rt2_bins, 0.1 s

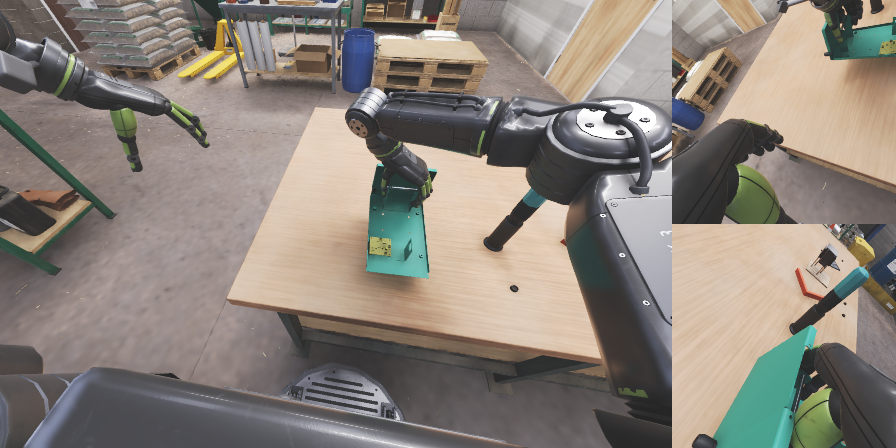R 536 -79 890, 1 3 -100, 5 -100 -3, 57, tips 16 12 125, 21 83 125, 4 83 126, -12 75 122, -28 77 109. L 425 371 1033, 0 0 -100, -77 64 -1, 96, tips 15 12 123, 21 -106 124, 4 -106 125, -13 -107 122, -28 -101 104. Base. Head 9 50. Camera 99 14 1284, 63 9 -77, 15 -99 0

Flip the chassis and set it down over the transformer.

0 128 136 133 137 128 121 143 128 128 128 128 128 128 128 128 128 128 128 128 128 128 128 128 128 128 128 128 128 0 128 128 128 128 128 128 128 128 128 128 128 128 128 128 128 128 128 128 128 128
